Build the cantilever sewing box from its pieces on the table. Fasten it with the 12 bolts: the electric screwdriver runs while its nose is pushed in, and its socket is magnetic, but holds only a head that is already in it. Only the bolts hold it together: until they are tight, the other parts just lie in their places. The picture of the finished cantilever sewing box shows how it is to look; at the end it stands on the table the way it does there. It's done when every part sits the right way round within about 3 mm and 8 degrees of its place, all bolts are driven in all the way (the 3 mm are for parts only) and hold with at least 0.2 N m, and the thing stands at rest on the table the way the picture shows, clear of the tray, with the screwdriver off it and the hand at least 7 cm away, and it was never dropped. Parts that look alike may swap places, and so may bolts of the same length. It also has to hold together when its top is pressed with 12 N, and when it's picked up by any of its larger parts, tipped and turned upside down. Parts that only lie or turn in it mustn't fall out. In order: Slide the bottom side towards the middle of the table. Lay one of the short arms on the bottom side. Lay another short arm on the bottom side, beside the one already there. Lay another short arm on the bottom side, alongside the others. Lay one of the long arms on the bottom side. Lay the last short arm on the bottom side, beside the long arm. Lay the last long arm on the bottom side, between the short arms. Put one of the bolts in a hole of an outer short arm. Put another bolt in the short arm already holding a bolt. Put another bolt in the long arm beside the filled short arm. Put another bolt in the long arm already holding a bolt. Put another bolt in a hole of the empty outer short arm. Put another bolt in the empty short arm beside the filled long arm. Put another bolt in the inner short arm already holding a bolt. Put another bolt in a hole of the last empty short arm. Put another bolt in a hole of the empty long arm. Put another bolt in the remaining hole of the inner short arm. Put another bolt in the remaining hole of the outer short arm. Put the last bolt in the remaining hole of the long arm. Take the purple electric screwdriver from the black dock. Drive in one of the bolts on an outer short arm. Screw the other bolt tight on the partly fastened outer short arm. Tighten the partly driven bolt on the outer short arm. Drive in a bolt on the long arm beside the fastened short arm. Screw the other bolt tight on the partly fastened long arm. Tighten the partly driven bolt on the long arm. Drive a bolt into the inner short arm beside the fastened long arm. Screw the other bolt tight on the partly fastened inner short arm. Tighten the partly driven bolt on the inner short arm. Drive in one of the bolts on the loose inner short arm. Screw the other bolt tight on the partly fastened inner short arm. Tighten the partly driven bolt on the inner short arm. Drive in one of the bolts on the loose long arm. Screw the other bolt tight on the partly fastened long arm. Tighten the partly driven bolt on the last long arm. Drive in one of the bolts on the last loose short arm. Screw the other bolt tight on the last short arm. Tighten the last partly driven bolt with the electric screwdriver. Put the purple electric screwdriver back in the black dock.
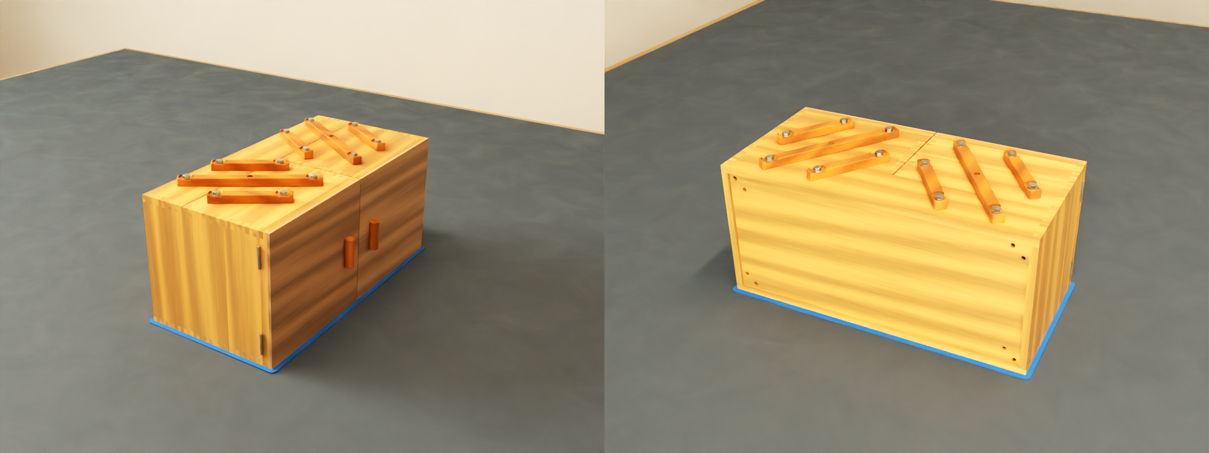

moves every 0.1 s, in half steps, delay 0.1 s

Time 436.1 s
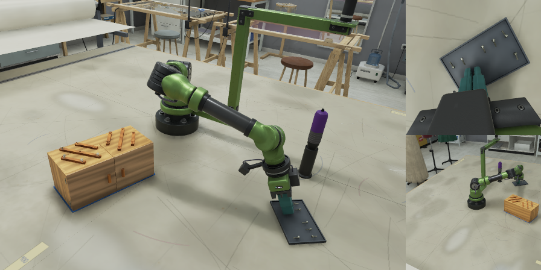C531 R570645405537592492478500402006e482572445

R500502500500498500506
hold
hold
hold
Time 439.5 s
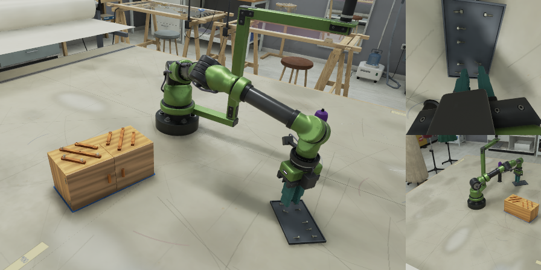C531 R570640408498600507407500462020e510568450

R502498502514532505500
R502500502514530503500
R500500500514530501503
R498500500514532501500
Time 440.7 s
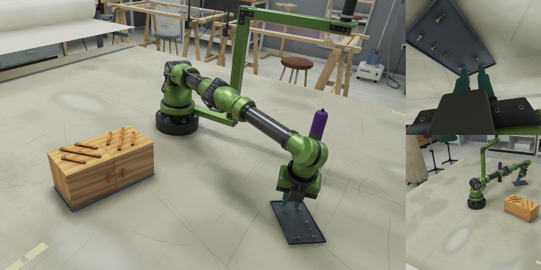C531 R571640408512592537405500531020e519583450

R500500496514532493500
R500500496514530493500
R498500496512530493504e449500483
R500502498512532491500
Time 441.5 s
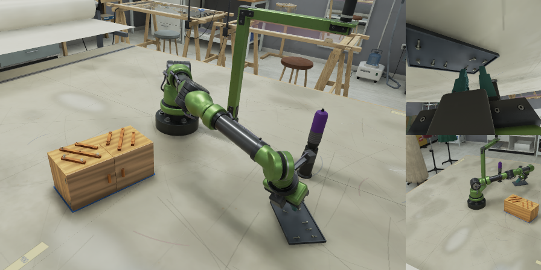C531 R571640407542581541429500571025e501583444

R500500498509530490500
R498500496509532488500
R496500496507532488500
R496498496507532488503
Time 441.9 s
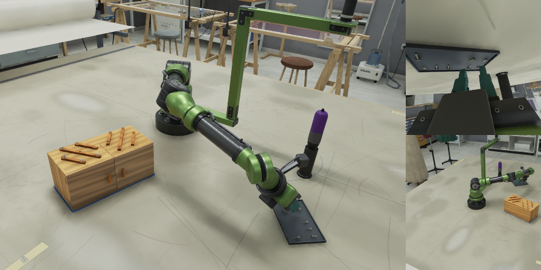C531 R571640407557574535447500585025e488583443

R496498498507530486500
R496500498505530486496
R498502498505532486500
R500500496505532486500
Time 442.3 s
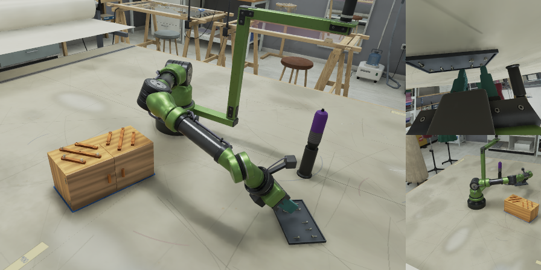C531 R570640406571566524468500595028e475584443

R498500498503532486500
R498500498501530486500
R496500498501530484500e451516513
R496500498501532484500
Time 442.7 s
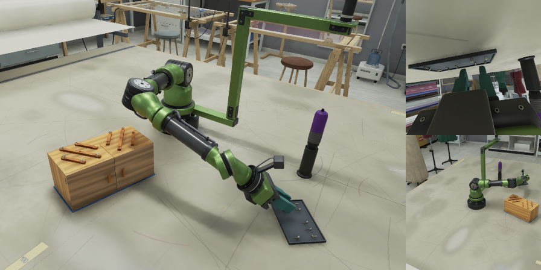C531 R570640406581558507491500600024e464585446

R496500498499532486505
R496500498499530486500
R496502498497526486500
R498502500497522490500
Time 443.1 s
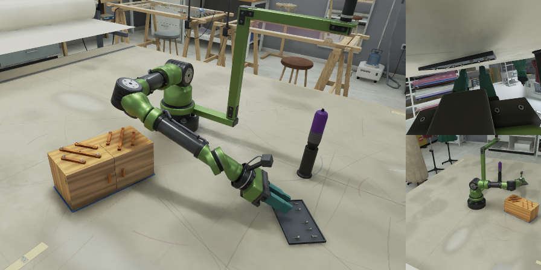C531 R569640405587549488514500599025e456586449

R500500500500512494496
R500500500500504498500
hold
R500500500500500500507
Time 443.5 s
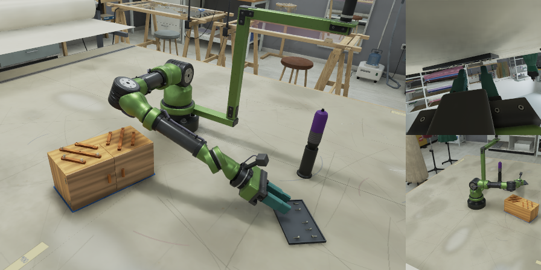C531 R569640405587545481522500598029e454586449

hold
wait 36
R500502500500500500485
R502502500500498500500
R502504500
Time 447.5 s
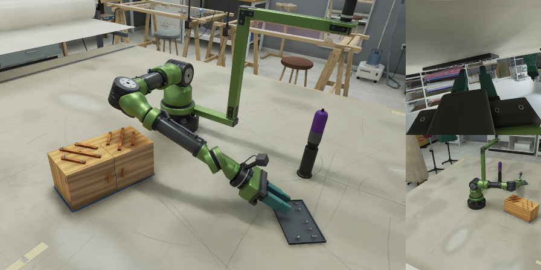C531 R569640405587545481522500598026e454586449

R502504500500498500500
hold
R500502502
R500504500
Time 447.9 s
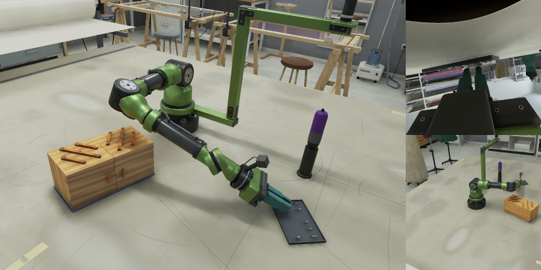C531 R569641405587545482520500598011e454588449

hold
R500504500
R500506500
R500508500
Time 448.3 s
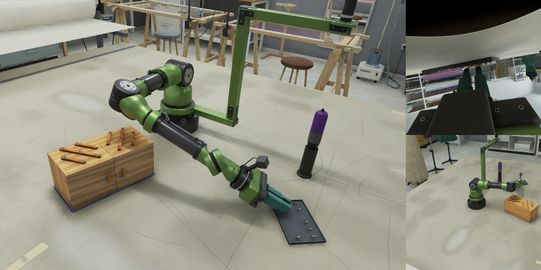C531 R569642405587545482520500598011e454588449

R500508500
R500506500
R500506498
hold
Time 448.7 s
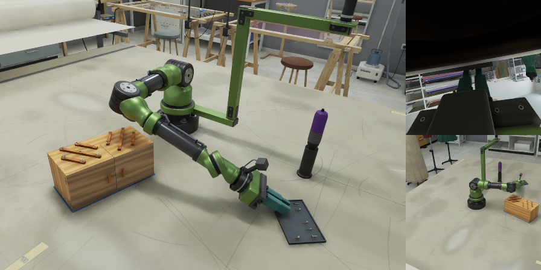C531 R569643405587545482520500598011e454589449

R500504500
R498504502500500500489
hold
hold
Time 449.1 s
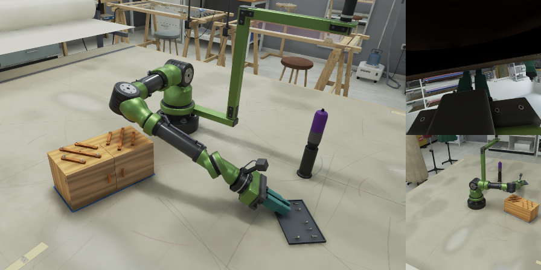C531 R569644405588545482520500598011e454590449

hold
hold
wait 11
R500502500
R494490502502500504500
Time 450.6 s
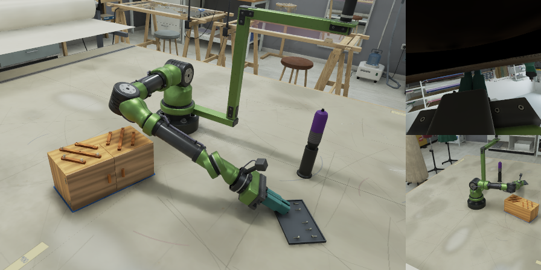C531 R569644405588545482520500598006e454590449

R486472505502502506500
R469456512503506512500
R449454519505510520500
R433462521505514526500
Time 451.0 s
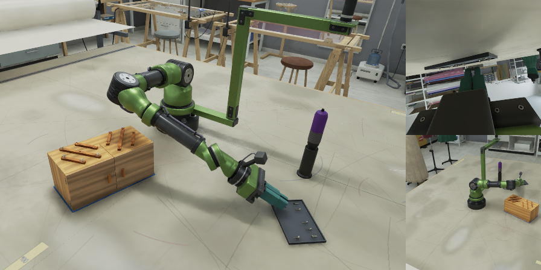C531 R565638407585549481522500597006e453580451

R427468524507514528500
R427472522509514528500e505394558
R427474520509514528500
R427474520511514527500
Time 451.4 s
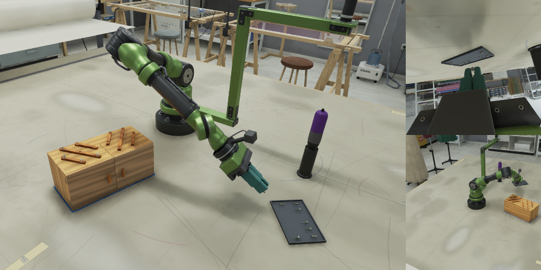C531 R551631411572565475532500595006e453554462

R423474520511514525500
R425474520511514525500
R427474518513514525500
R429474518515514525500
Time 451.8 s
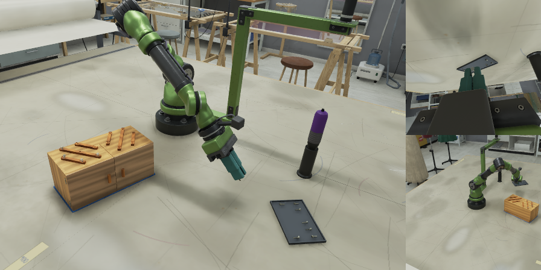C531 R535625415555579474542500591006e456537476

R429474518513514525500
R427474518513514525500e523464549
R425472518515514525500
R423472516517514525500
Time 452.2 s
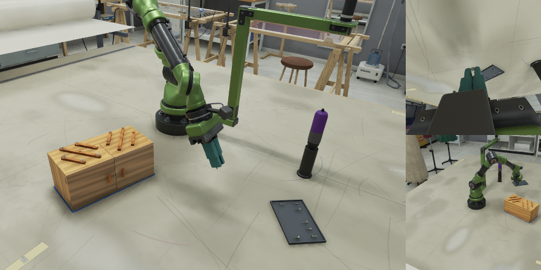C531 R519620419537590477552500585006e461527488

R423472516517514525500
R425472518517512523500
R425472520517514523500e517488523
R423472522519514523500
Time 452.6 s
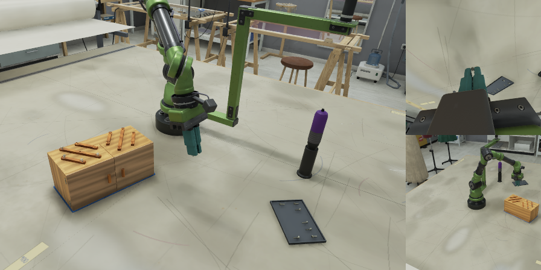C531 R503614423519597486560500580006e467522495

R421472524519514523500
R419472524519514521500
R419474522521514521500
R417476520521514521500
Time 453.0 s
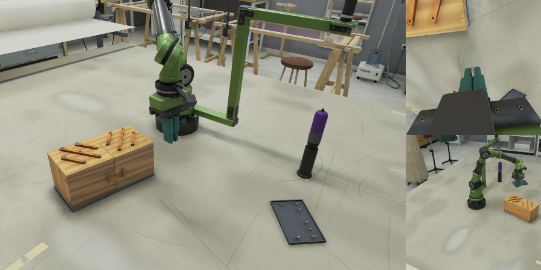C531 R486608428502600498569500573006e470520499

R419478518521514521500
R423486518521514519500
R431498516521512517500e475514475
R453514512515508511500
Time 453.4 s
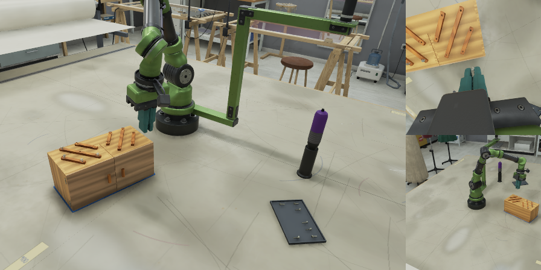C531 R469603432488598514576500565006e469521497

R474526507508506508500
R492520502
R498508500
hold
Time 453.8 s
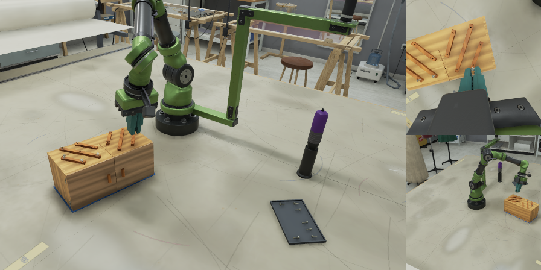C531 R462607434483596522579500561006e465523493

hold
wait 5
R502506498
R502510498
R500514498
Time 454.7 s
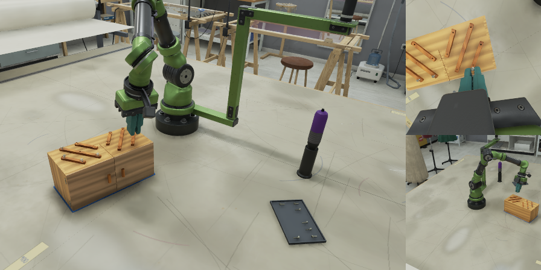C531 R463607434483596522579500561006e465524493

R500514498
R500512500
R500512500
R500512500
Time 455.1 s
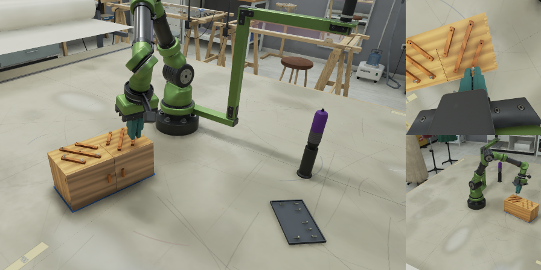C531 R463610434483596522579500561006e464524492

R500512498
R500510498
R500510500
R502510500
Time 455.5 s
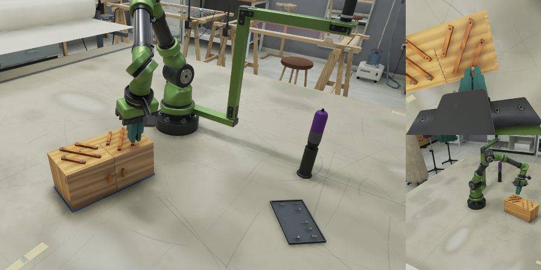C531 R463613433483596522579500561006e463525491

R502510500
R500508502
R500506502
hold
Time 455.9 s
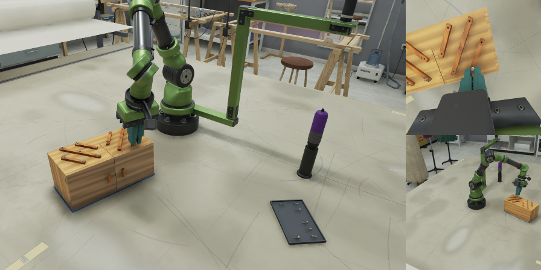C531 R463615433483596522579500561006e463525490

R500502500
R500502500
R500504498
hold
hold
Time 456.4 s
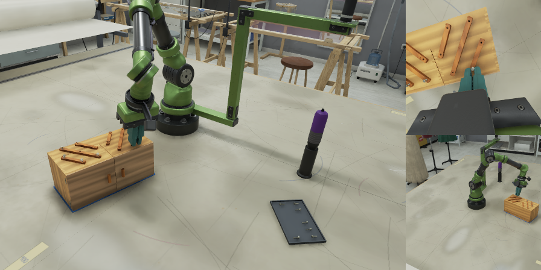C531 R463615434483596522579500561006e463526490

R500504500
R498504500
hold
R496504502
R498504502
R500502502
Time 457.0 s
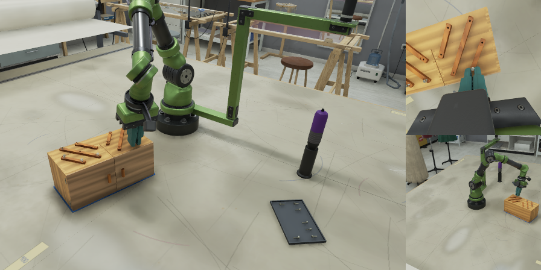C531 R462616434483596522579500561006e463526490

R502500500
hold
R502498498
R502500498
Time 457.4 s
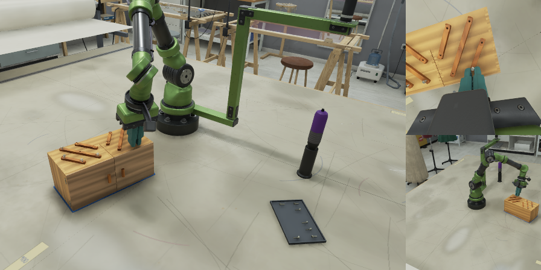C531 R463616434483596522579500561006e463526490

hold
R498502500
R498504502
hold
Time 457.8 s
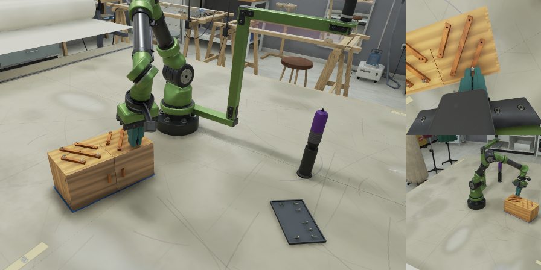C531 R463616433483596522579500561006e463526490

R500502500
R500502500
hold
R500502500
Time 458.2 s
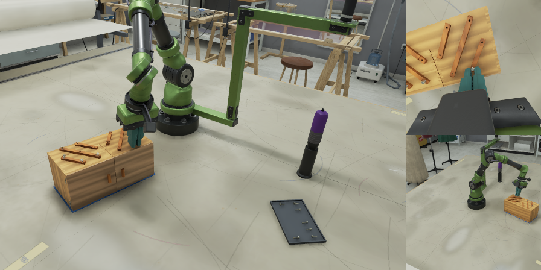C531 R463617434483596522579500561006e462526490

R500502500
R500502500
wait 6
R502502500500500500515
R502502500500500500506
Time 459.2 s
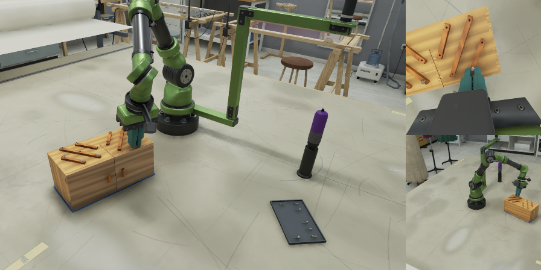C531 R463617434483596522579500561006e462526490

hold
hold
hold
hold
